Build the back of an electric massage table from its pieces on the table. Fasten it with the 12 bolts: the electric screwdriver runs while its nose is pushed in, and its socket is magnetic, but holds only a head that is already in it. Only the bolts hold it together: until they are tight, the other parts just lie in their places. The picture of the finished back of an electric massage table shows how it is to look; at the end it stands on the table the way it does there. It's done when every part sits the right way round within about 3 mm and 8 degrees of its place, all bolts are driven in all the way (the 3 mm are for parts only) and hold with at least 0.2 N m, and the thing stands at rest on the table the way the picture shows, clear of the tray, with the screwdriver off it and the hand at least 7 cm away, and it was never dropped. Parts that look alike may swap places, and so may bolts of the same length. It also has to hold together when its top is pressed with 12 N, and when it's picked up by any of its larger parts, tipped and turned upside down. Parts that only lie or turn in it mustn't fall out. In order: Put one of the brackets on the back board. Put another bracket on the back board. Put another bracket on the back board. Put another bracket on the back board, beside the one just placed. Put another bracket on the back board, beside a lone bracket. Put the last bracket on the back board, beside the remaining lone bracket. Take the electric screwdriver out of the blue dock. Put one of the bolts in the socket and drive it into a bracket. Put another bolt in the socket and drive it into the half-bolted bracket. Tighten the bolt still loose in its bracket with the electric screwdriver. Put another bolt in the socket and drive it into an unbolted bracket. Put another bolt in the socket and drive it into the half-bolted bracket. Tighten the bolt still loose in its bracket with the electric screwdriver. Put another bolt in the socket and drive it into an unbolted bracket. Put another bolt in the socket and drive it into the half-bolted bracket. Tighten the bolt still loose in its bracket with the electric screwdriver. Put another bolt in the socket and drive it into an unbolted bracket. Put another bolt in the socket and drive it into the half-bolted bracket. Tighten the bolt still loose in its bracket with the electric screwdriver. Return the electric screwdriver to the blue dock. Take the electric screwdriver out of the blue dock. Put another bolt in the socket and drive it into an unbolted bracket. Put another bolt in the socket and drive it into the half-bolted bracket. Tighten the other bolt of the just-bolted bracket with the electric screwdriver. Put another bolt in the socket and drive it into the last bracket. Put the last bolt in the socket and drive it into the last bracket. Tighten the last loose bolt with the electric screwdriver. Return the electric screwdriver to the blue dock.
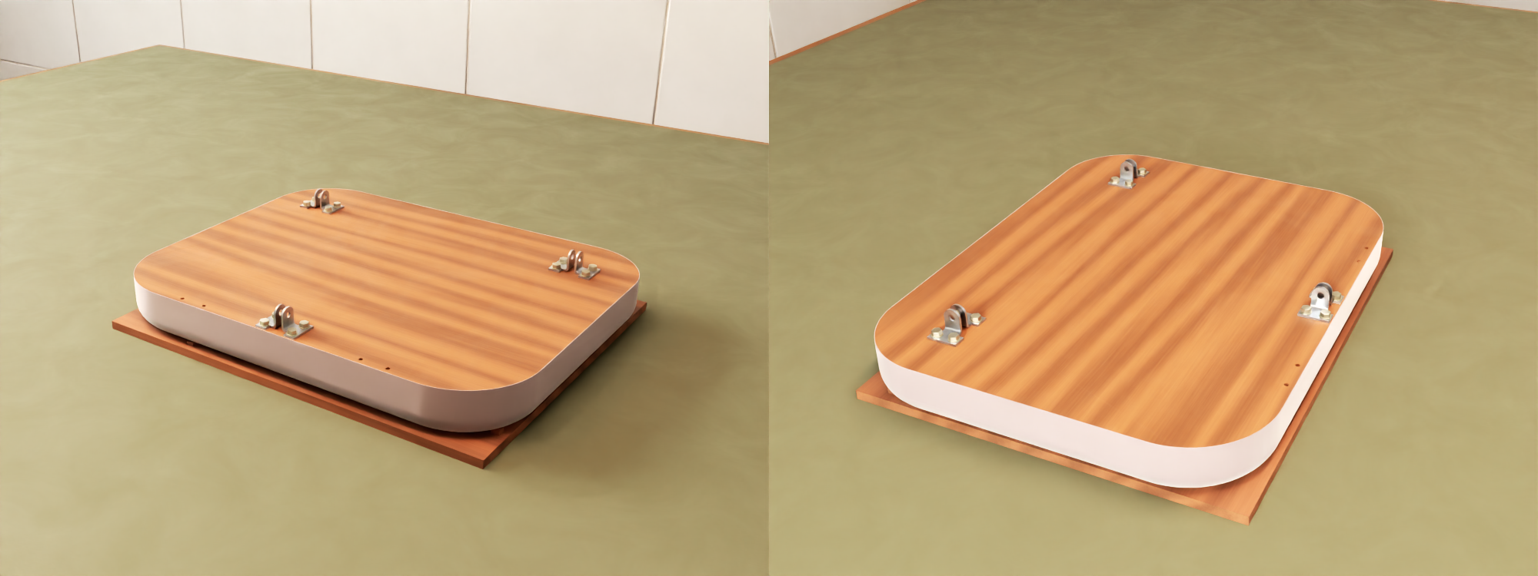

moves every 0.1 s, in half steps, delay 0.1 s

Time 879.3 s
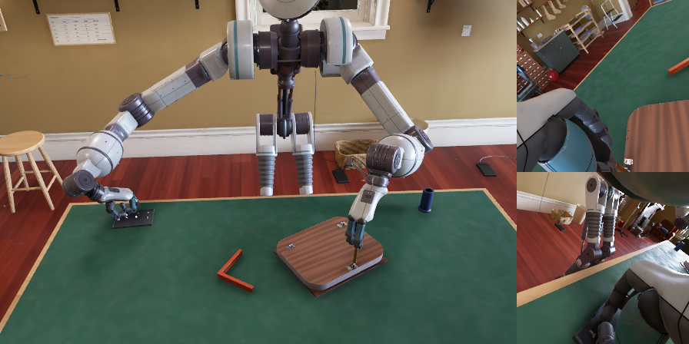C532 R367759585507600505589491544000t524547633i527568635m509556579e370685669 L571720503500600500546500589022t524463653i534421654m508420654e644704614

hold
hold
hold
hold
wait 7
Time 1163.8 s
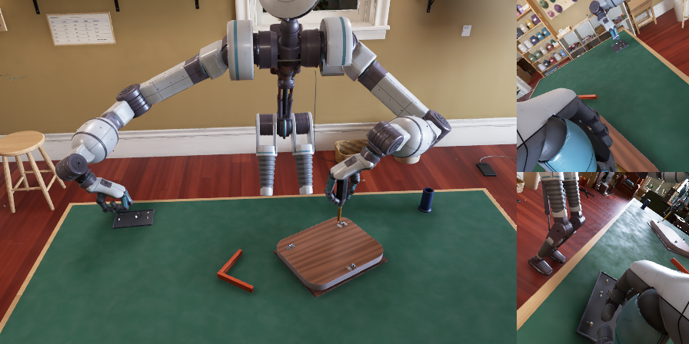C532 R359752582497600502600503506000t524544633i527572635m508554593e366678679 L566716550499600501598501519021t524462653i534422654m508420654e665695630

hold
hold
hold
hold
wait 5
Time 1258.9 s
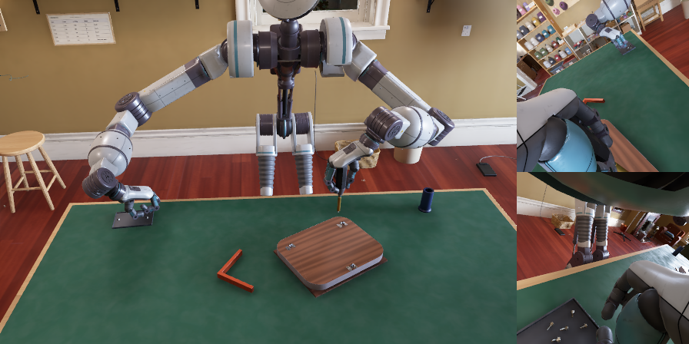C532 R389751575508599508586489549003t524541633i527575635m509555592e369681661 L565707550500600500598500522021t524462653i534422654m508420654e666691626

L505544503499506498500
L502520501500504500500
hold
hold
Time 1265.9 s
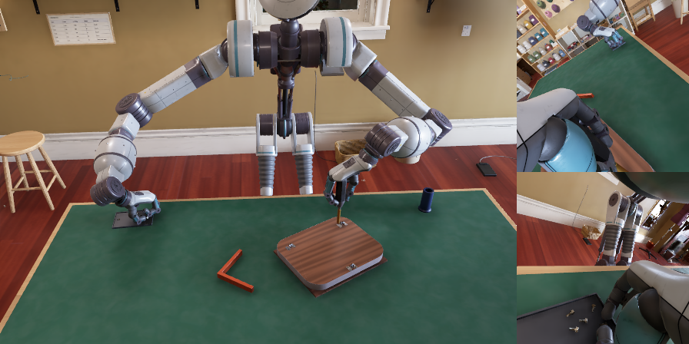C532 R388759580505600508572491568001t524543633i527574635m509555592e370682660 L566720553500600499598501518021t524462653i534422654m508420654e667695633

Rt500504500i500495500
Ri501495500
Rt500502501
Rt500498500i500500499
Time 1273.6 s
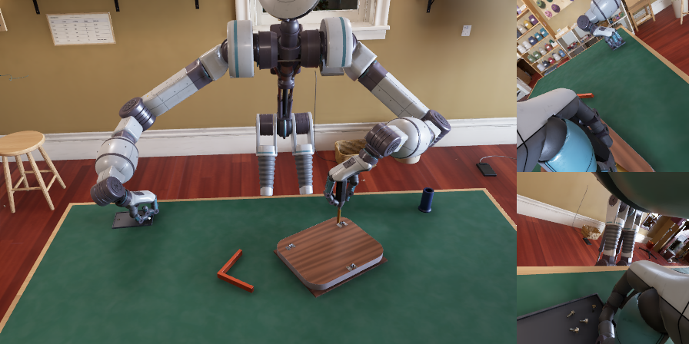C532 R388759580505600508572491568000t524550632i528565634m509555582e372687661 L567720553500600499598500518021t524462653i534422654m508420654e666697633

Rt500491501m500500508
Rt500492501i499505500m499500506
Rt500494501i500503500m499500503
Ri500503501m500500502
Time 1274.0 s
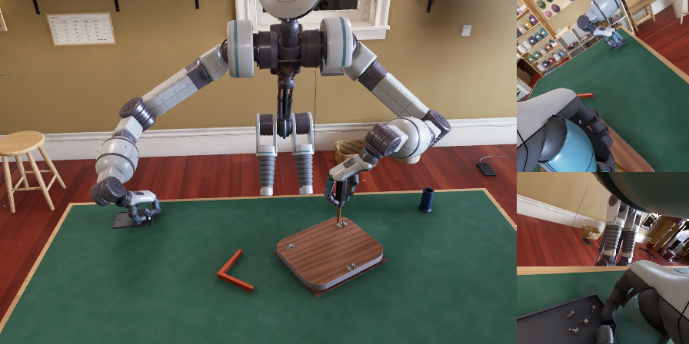C532 R388759580505600508572491568003t524541632i527575635m508555592e372687661 L567720553500600499598500518021t524462653i534422654m508420654e666697633

Rt500497502
R500496500i499502501 L500500500
R499488498
R500476494 L500500500
R501468489t500503499i500498499m500500499
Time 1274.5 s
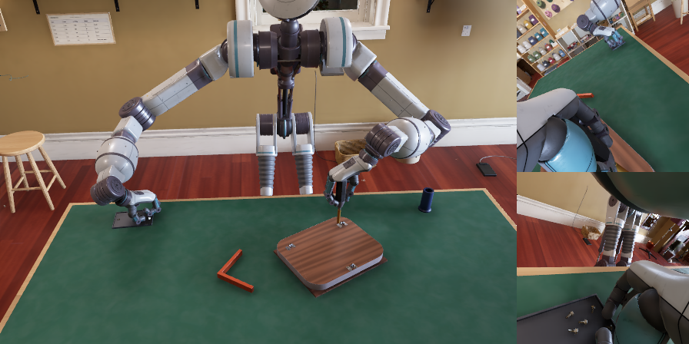C532 R388758580505600508572491568006t524539634i526577636m509554593e372686661 L566720553500600499598500518021t524462653i534422654m508420654e666697633

R503468487t500506498i501495498m500499496 L501500502
R504476484t500506498i501495498
R504490484m500500496 L500500500
R503500487t500498501i500502502m500500503
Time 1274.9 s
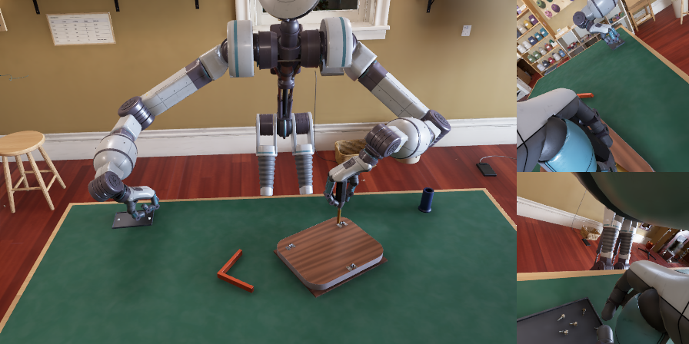C532 R389752577505600508572491568000t524544632i527572634m509554589e372685658 L567721553500600499598501518021t524462653i534422654m508420654e666697634

Ri499503502m500500503 L500500500
Rm500500504
L501500502
hold
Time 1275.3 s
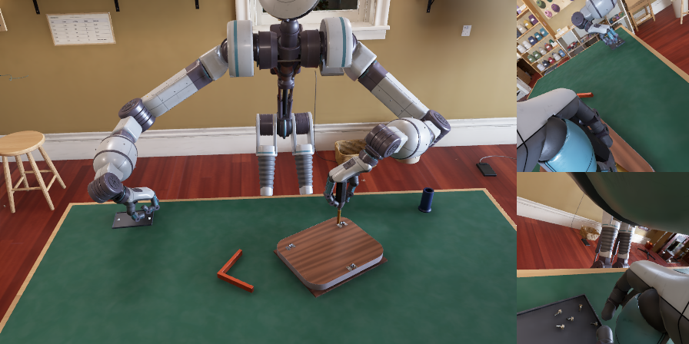C532 R389752576505600508572491568002t524542633i527575636m509554592e373686658 L567721553500600499598500518021t524462653i534422654m508420654e666697634

L502500501
hold
L500500500
hold
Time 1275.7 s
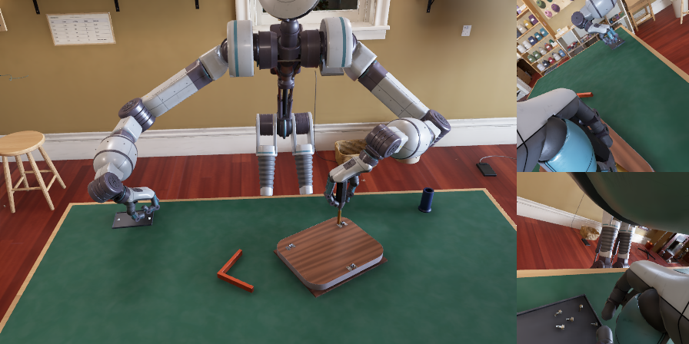C532 R389752576505600508572491568002t524542633i527575636m509554593e373686658 L567721553500600499598501519021t524462653i534422654m508420654e666697634

hold
hold
hold
hold
Re511522503
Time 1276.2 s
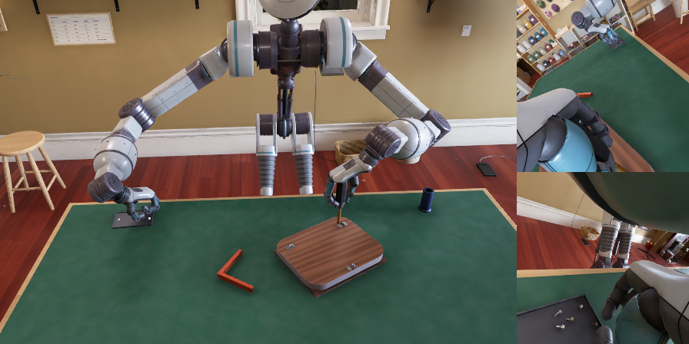C532 R389752576505600508572491568002t524542633i527575636m509554593e373686658 L567721553500600499598501518021t524462653i534422654m508420654e666697634

hold
hold
hold
hold
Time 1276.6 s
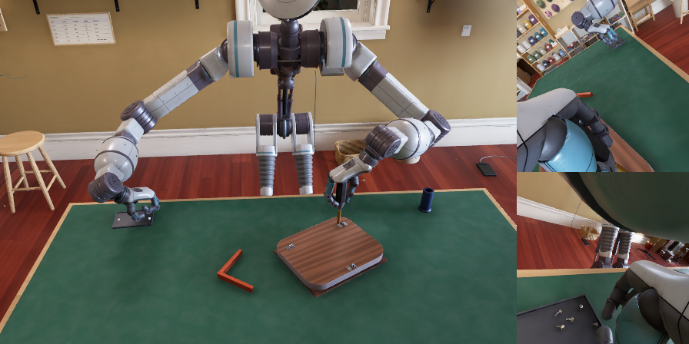C532 R389752576505600508572491568002t524542633i527575636m509554593e374689658 L567721553500600499598501518021t524462653i534422654m508420654e666697634

hold
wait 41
R501502502500494500500
R503504503500488500500 L501498502
R504508505500476500500 L501500502
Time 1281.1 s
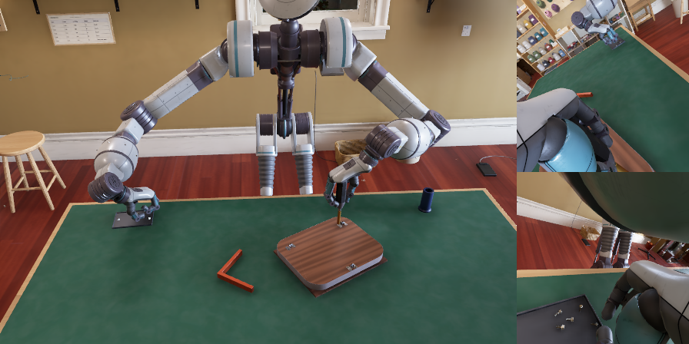C532 R389752576505600508571491569002t524542633i527575636m509554593e374689658 L567721553500600499598501518021t524462653i534422654m508420654e666697634

R505512509500466500500 L500504500
R505514509500460500500 L500506500
R505514509500460500500 L500506500
R504516507499464498500 L500508500
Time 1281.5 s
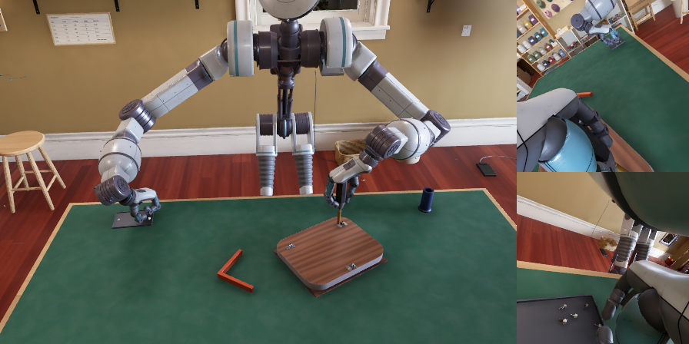C532 R390754577503600509555491583002t524542633i527575636m509554593e373686655 L567722553500600499598501519021t524462653i534422654m508420654e666697634

R504518505500468500500 L502510499
R501516504500476500500
R502514501500484500500t500502500i500499500
R501510502500492500500t500505500i501496500
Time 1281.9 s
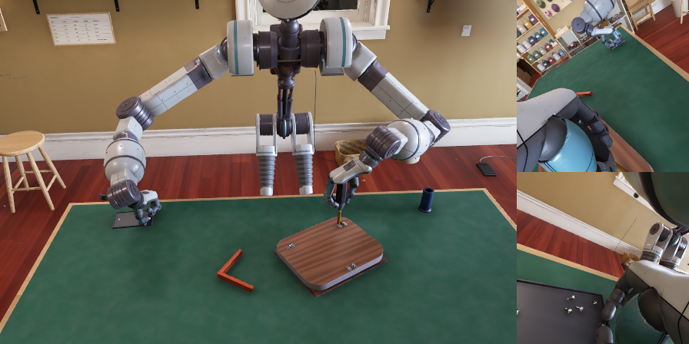C532 R391758579502600509534491593002t524542633i527575636m509554593e372683653 L567723553500600499598501519021t524462653i534422654m508420654e666697634

R502506499t500506500i501495500 L501508502
Ri501495500 L501508502
R499506498500500500500t500503500i500495500
R500504500t499503500i500495500 L498508501
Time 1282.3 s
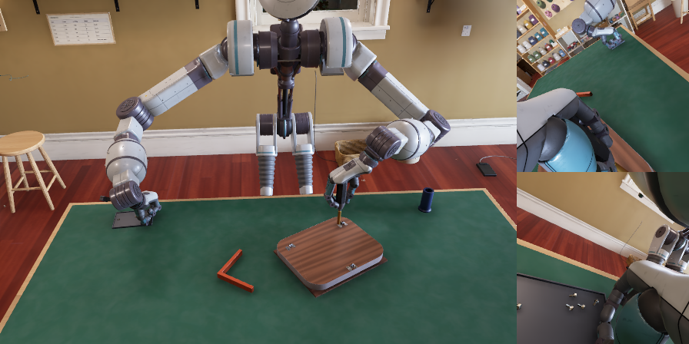C532 R391759579501600509531491595000t524547633i528569635m509554593e373683652 L567723553499600498598501519021t524462653i534422654m508420654e667697635

Rt500499500i500499500
Rt500501498i500498498m500500499 L498508499
Rt501503497i501497497m500499496
Rt501504498
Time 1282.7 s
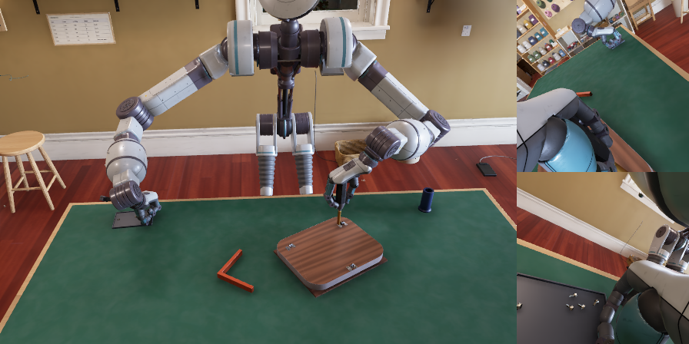C532 R391759579501600509531491595000t524547632i527568635m509554592e372683652 L567723553500600498598501519021t524462653i534422654m508420654e666698634

Ri501496498m500500496 L501508498
Rm500500496
Rm500500496 L502508499
Rm500500496
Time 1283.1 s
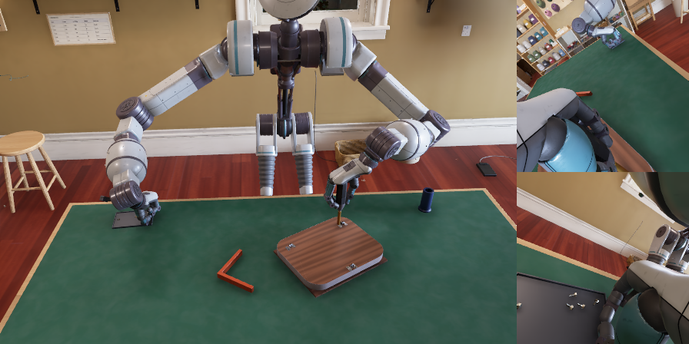C532 R391759579501600508531492595000t524548632i528568635m509553587e372683652 L567723553500600499598501519021t524462653i534422654m508420654e666698634

Rm500500496 L501508502
Rm500500496
Rm500500497
Rm500501497 L500508500
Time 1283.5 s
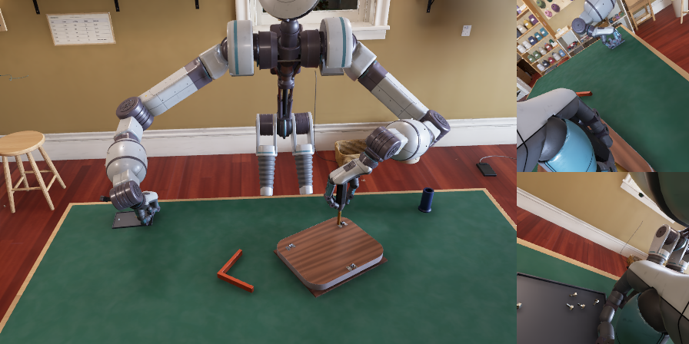C532 R391759579501600508531492595000t524548632i528568635m509553582e372683652 L567723553500600499598501519021t524462653i534422654m508420654e666698635

hold
Rm500502498
L500508500
hold
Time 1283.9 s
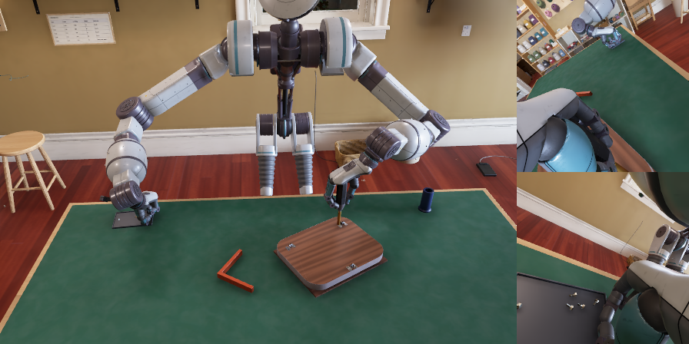C532 R391759579501600508531492595000t524548632i528568635m509555579e372683652 L567723553500600498598501519021t524462653i534422654m508420654e666698635

hold
L500508500i498513496
L499510502
Rt501503499
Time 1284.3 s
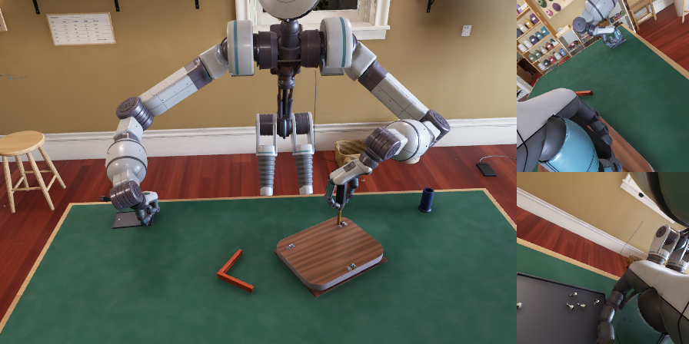C532 R391759579501600508531492595000t524548632i528568635m509556578e372683652 L567724553500600499598501519020t530461653i534420654m507422654e666698635

R500504500
hold
hold
L500506500
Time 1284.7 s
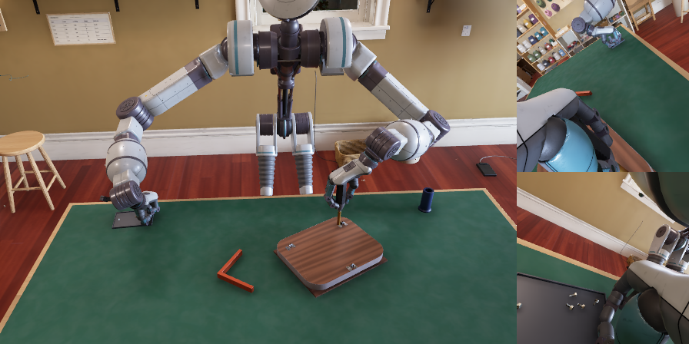C532 R391759579501600508531492595000t524548632i528568635m509556578e372683652 L567724553500600498598501519020t528461653i535421654m507421654e666698635

L500502500
L500494500
L500488500
L500480500
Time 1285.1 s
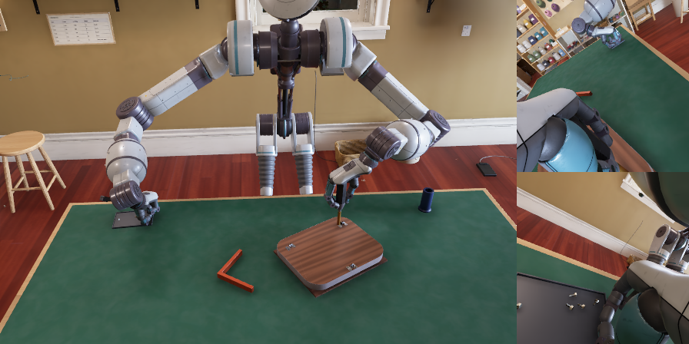C532 R391759579501600508531492595000t524548632i528568635m509556578e372683652 L567723553500600499598500519020t528462653i535421654m507421654e667697634

L498470501
Ri501495497 L498464501
L498472501
L499480498
